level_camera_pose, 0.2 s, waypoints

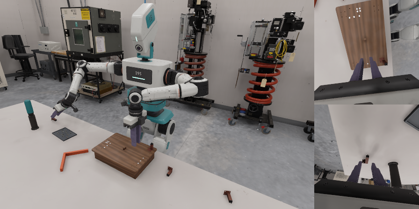R -766 635 1175, -69 69 23, -31 0 -95, 38. L -90 539 734, 0 100 0, 51 0 86, 23. Base. Camera 687, 1 40 92, 100 -4 0
R309659544431569523469500405038 L477635433500600500551500586023 B500500500

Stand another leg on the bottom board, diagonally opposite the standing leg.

R308660544431569523469500405024
